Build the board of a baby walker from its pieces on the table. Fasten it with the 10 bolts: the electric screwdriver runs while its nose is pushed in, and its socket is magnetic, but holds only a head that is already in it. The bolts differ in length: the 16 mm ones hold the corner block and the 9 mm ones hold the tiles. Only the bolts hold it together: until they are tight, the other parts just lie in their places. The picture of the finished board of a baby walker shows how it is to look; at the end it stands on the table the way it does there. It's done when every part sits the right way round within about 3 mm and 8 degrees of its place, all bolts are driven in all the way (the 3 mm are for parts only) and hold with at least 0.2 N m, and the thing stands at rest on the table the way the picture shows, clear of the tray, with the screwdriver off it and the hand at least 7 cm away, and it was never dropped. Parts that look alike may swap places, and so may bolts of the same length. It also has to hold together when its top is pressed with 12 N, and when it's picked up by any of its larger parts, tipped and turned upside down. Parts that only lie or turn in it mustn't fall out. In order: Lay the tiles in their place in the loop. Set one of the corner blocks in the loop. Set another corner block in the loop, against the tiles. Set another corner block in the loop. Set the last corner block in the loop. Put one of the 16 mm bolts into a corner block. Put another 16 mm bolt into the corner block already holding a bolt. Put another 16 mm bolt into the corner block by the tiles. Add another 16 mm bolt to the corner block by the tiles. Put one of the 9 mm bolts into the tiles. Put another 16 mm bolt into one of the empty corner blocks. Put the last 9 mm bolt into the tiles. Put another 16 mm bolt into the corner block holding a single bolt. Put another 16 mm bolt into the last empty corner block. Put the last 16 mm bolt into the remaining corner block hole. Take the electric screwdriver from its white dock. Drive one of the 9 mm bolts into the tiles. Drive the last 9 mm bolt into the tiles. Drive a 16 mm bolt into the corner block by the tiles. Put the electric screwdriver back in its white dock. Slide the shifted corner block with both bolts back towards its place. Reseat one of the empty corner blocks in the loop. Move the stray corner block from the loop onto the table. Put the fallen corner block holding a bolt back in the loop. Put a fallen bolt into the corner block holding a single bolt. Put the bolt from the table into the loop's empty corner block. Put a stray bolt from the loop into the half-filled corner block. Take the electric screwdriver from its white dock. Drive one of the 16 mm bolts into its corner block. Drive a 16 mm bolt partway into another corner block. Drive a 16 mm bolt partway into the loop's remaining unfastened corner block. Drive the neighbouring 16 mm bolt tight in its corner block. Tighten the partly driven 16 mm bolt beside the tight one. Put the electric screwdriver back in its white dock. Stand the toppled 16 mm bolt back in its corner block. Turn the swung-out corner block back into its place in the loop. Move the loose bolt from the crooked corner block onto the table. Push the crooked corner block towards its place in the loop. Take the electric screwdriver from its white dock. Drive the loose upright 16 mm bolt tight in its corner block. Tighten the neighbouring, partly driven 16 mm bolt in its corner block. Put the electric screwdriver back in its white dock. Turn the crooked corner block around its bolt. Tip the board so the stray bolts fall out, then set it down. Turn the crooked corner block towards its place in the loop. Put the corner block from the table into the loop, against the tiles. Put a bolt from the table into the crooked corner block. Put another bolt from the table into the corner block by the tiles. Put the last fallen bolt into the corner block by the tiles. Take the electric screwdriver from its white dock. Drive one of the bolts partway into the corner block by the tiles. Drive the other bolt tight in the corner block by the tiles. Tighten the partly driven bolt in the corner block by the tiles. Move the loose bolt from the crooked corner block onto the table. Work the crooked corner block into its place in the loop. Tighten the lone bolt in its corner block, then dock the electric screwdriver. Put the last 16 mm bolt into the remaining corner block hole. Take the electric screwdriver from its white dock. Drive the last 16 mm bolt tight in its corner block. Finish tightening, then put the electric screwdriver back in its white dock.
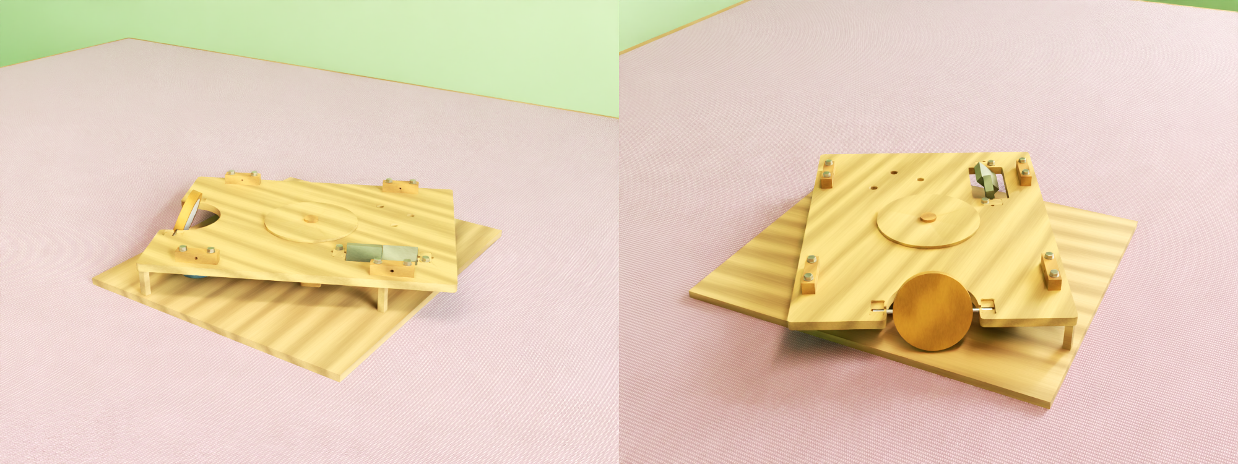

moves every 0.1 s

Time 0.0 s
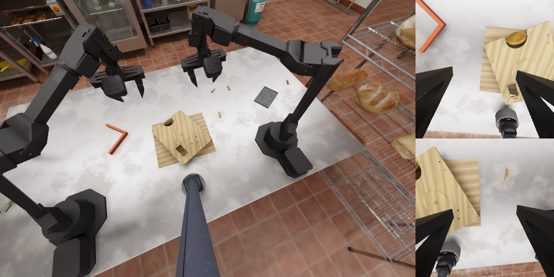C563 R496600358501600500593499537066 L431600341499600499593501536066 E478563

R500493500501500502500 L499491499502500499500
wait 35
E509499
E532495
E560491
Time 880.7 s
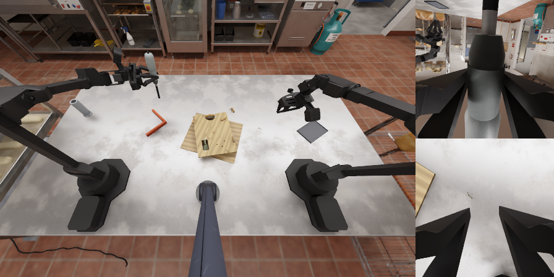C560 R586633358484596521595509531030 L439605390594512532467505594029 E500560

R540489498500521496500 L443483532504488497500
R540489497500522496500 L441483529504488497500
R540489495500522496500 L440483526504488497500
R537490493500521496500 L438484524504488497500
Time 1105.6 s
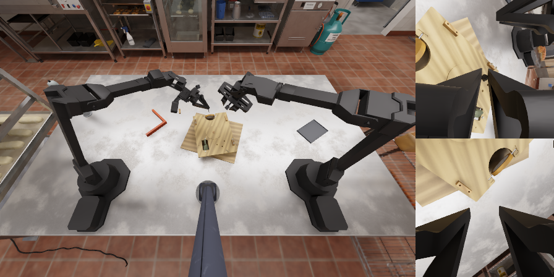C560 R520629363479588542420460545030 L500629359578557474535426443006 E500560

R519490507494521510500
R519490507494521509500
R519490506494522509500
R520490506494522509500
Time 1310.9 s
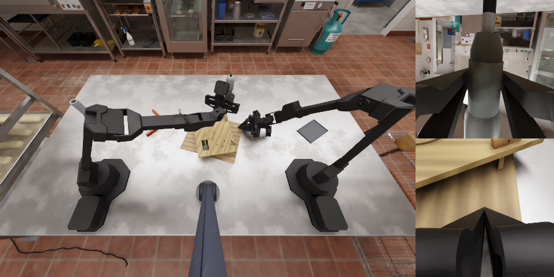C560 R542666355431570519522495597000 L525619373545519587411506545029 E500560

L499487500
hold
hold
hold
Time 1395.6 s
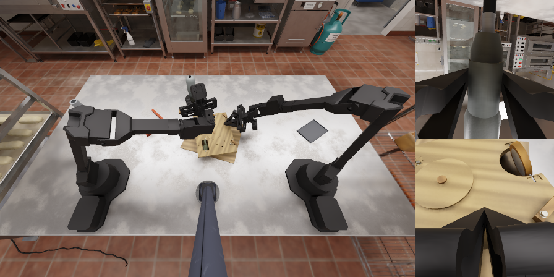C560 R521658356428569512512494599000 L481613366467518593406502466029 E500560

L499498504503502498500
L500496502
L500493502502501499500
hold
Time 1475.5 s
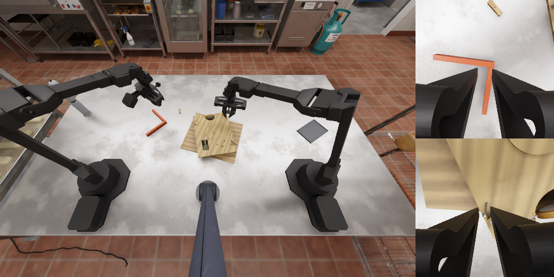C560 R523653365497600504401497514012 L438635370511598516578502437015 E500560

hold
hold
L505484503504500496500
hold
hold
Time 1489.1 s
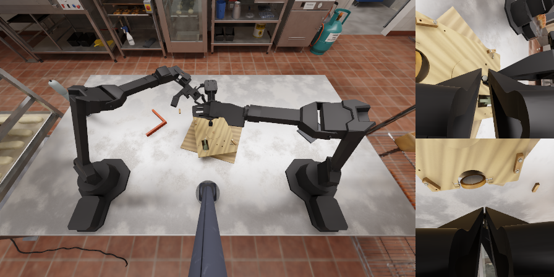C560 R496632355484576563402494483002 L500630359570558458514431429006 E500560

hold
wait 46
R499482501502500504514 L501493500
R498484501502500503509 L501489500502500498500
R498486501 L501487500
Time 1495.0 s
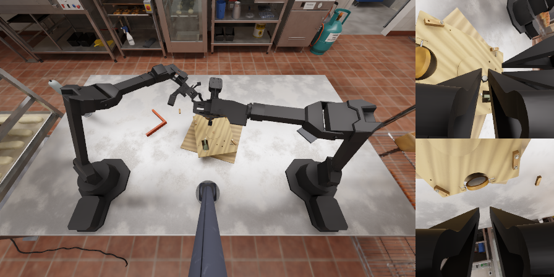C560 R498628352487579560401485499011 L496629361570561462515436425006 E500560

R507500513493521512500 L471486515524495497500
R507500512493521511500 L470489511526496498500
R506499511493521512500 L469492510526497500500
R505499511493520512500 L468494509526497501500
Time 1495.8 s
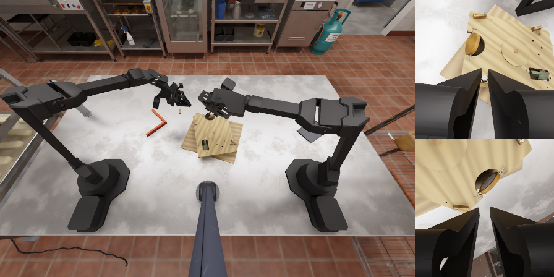C560 R503633359495586550417468546015 L476633367568574499519481404006 E500560

R505498511494521511500 L473493502519500503500
R505498511494521511500 L480492502515500502500
R506498511495522510500 L486491502511500500500
R505498510495522510500
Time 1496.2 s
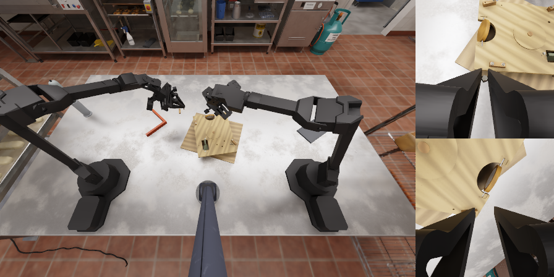C560 R505636361498589545435465567020 L469635367564576510519497402006 E500560

R505498510495521510500
R504498509494521510500 L498487502
R505498510494521510500 L499486502503499498500
R505498510494522509500
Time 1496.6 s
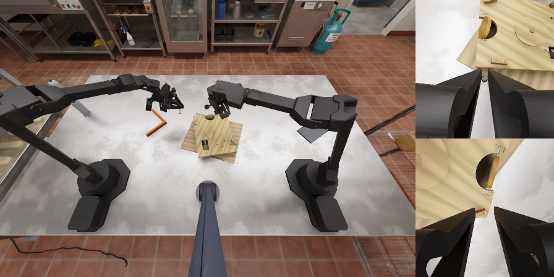C560 R508638364500592538456465583020 L468635367564576511519499402006 E500560

R505498510495522509500
R505497509495522509500
R505497509495522509500
R505497509495522509500
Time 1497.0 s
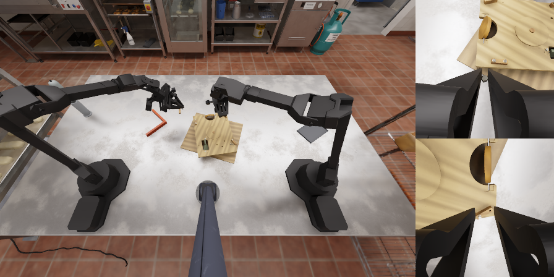C560 R510640366501595532481469593020 L467635367564576511519499402006 E500560

R505497510495522508500
R504497510495522508500
R504496509495522508500
R503496509495522508500
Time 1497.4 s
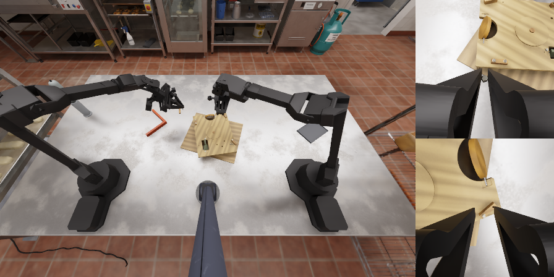C560 R512641368502597525507475596020 L467635367564576511519499402006 E500560

R503496508495522508500
R503496509495522507500
R504496509495522507500
R504496509495522506500
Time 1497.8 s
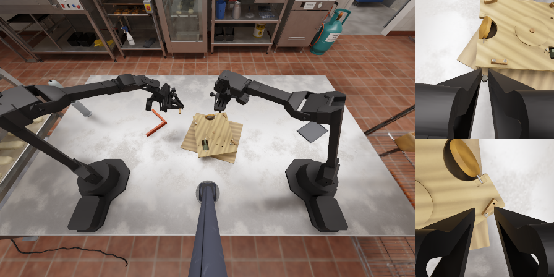C560 R514643370501598518533482593020 L467635367564576511519499402006 E500560

R503496509495522506500
R503496508495521506500
R502495507496520506500
R502494507496519506500
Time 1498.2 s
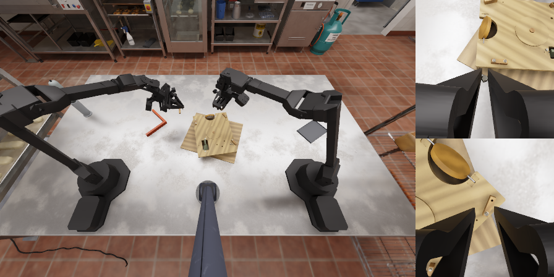C560 R516644372500599512555490583020 L467635367564576511519499402006 E500560

R502495507496519506500
R502498508496518506500
R502504507496517505500
R503513505497514503500
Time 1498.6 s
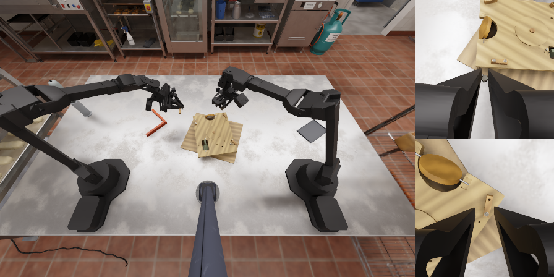C560 R517646374498600506571497570020 L467635367564576511519499402006 E500560

R502518503497510502500
R501519501498506501500
R500514501
R500506501
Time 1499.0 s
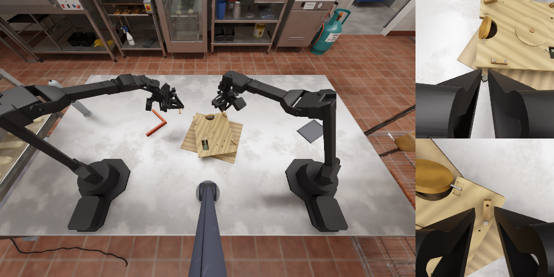C560 R518653374498600504577499564020 L467635367564576512519499402006 E500560

hold
hold
hold
hold
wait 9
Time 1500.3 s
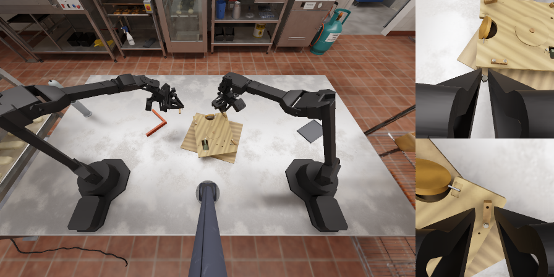C560 R518654374498600503577500564020 L467635367564576512519499402006 E500560

hold
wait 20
R499495502501501502504
R499493502502502502500
R499490503502504503500
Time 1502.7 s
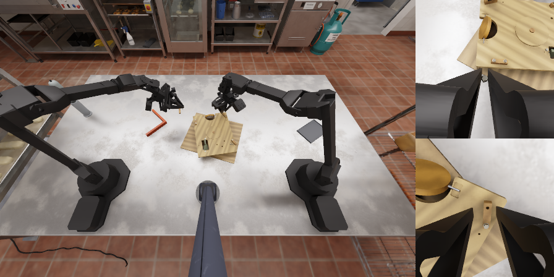C560 R518654374498600504578500563024 L467635367564576512519499402006 E500560

R500490503502506503497
R500491504502507503500
R501495503502507502500
R501500503501507502500
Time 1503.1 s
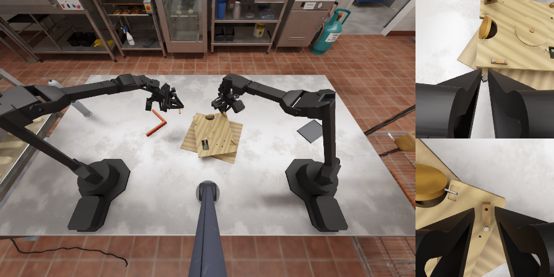C560 R518655374497600504582500558021 L467635367564576512519499402006 E500560

R501503503
R501504503501503501479
R501504503501502501500
R500501502
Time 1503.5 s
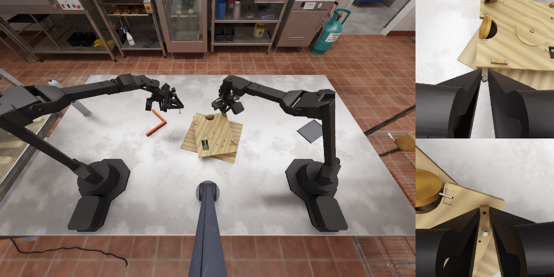C560 R519657375497600504584500554009 L467635367564576512519499402006 E500560

hold
hold
hold
hold
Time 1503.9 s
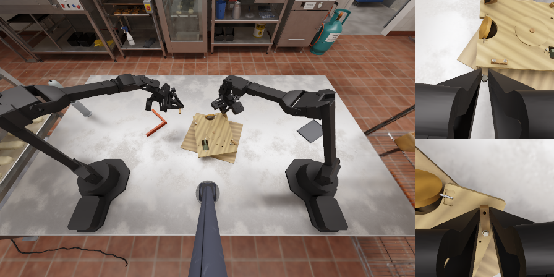C560 R519657375497600504584500554008 L467635367564576512519499402006 E500560

hold
hold
hold
hold
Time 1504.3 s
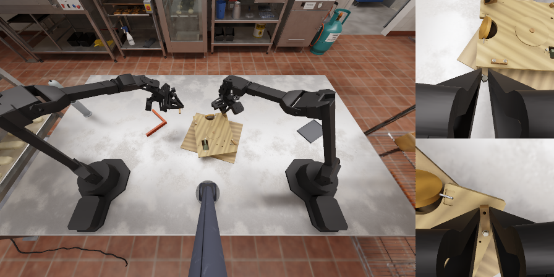C560 R519657375497600504584500554008 L467635367564576512519499402006 E500560

hold
hold
hold
hold
hold
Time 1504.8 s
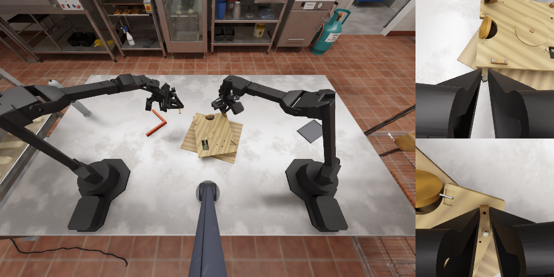C560 R519657375497600504584500554008 L467635367564576512519499402006 E500560

hold
hold
R500498501501500501500
R498492501502497502500
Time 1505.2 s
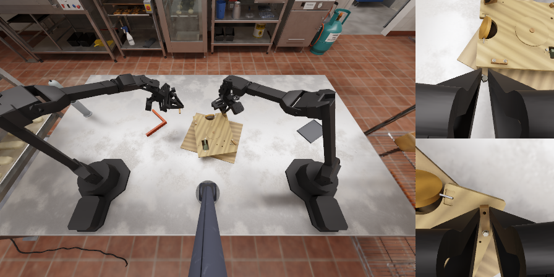C560 R519657375497600504584500554008 L467635367564576512519499402006 E500560

R496487501503494502500
R495486501503492502500
R495487501502491502500
R494490501502490502500
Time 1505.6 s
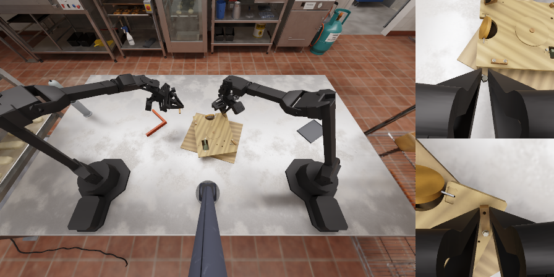C560 R518657374497600505580500560008 L467635367564576512519499402006 E500560

R494492502502490501500
R493493502502490501500
R493493502502490501500
R494493502502490501500
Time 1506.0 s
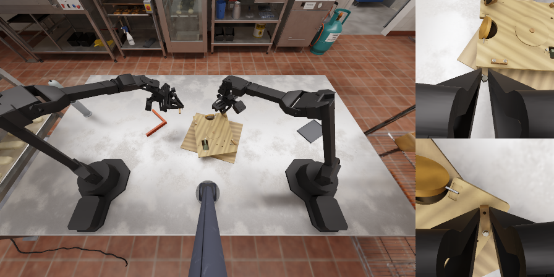C560 R518657374497600504573499569008 L467635367564576512519499402006 E500560

R494494502502490501500
R495494502502490501500
R494495502502489501500
R494495501502489502500
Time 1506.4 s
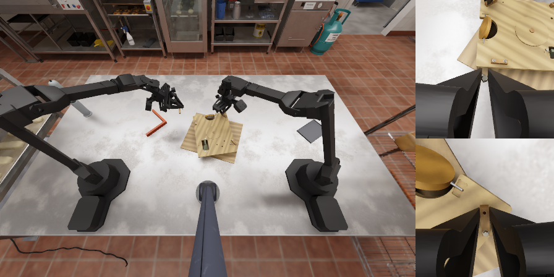C560 R518657374497600504564499576008 L467635367564576512519499402006 E500560

R494495501502490502500
R494495501502490502500
R495495501502490501500
R495496501502489501500
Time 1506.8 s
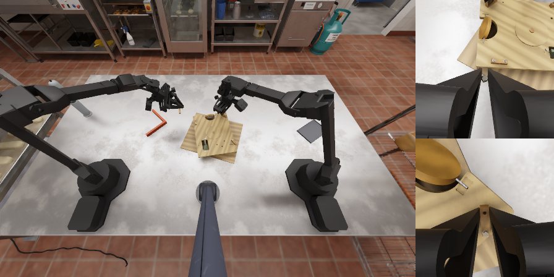C560 R517657373497600504556498583008 L467635367564576512519499402006 E500560

R495497501502489501500
R496499500501489501500
R497498499501489501500
R497491500503489502500
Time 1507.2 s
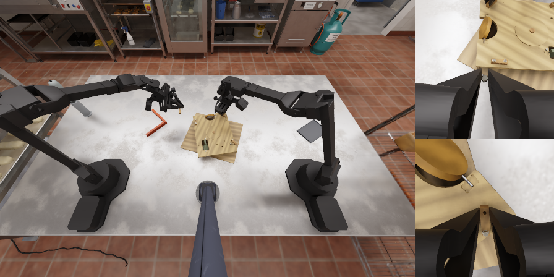C560 R517657373497600504546498589008 L467635367564576512519499402006 E500560

R496485501504489503500
R496484500504490503500
R496484500503490502500
R496484500503490502500
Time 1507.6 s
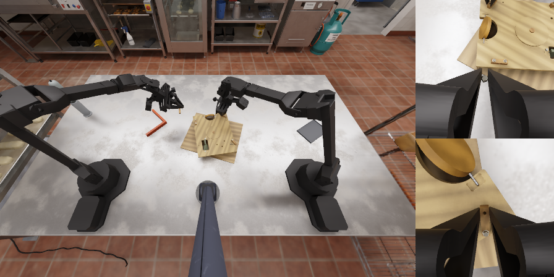C560 R517657372496600504535497594008 L467635367564576512519499402006 E500560

R496484500503489502500
R496484500503489502500
R496484500503489502500
R496484500503490502500
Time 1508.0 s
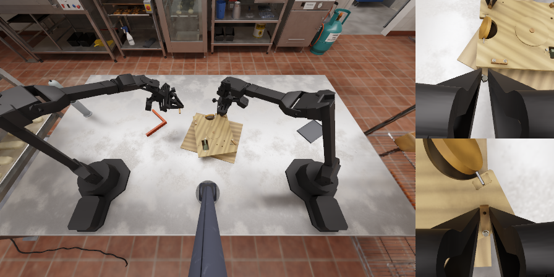C560 R516657372497600504524497597008 L467635367564576512519499402006 E500560

R496485500503490503500
R496485500503489503500
R496484500504489503500
R495485500503489503500
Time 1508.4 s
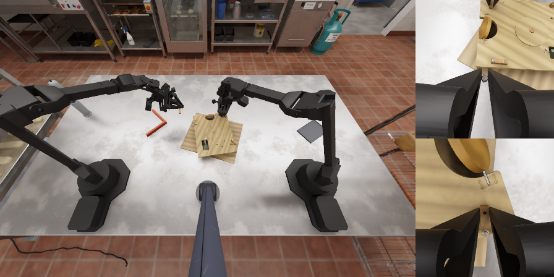C560 R516657371496600504513496599008 L467635367564576512519499402006 E500560

R496485500503490502500
R496485500503489502500
R496485500503489502500
R496485500503489502500
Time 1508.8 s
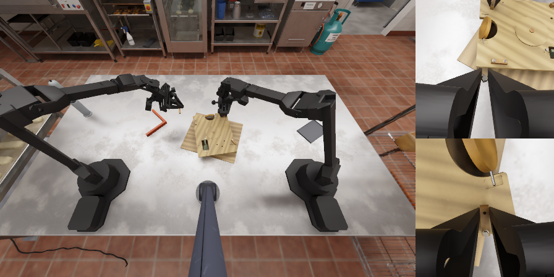C560 R516657371497600504502496600008 L467635367564576512519499402006 E500560

R497485500503489503500
R497485499504489503500
R497485499504489503500
R497485500503490502500
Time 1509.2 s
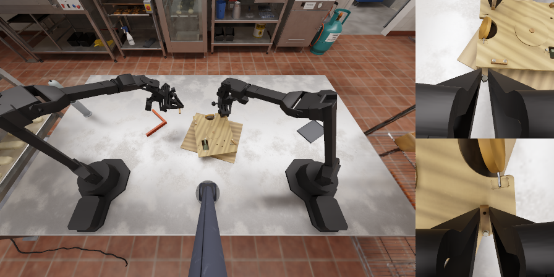C560 R516657370496600504490495599008 L467635367564576512519499402006 E500560

R497485500503489502500
R497485500503489502500
R497485500503489502500
R497485500503489502500
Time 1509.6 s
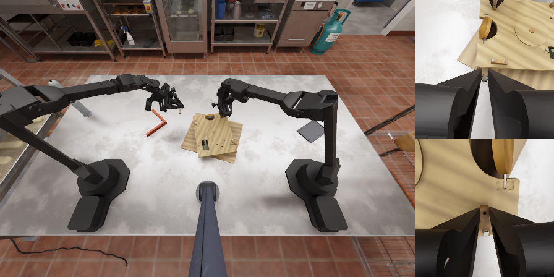C560 R516657370496600504479495598008 L467635367564576512519499402006 E500560

R497485499503489502500
R497485499503489502500
R496485500503489502500
R497485500503489503500
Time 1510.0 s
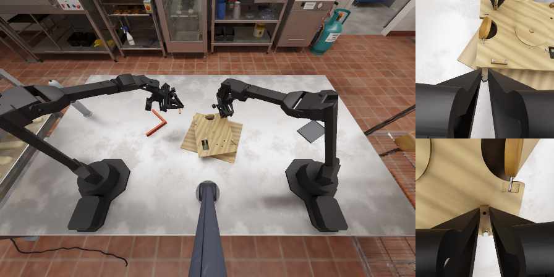C560 R516657369497600504469495595008 L467635367564576512519499402006 E500560

R497485500503489503500
R497485499503488503500
R497485500503489503500
R497485499503489502500
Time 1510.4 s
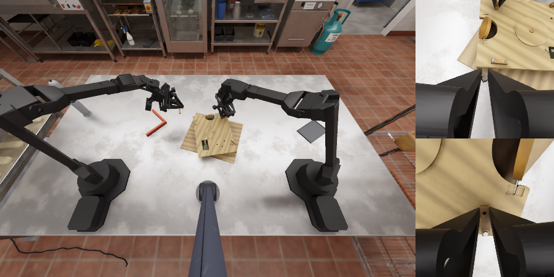C560 R516657369496600504457495590008 L467635367564576512519499402006 E500560

R497485499503490502500
R497485499503490502500
R497485499503489503500
R497485499503489503500
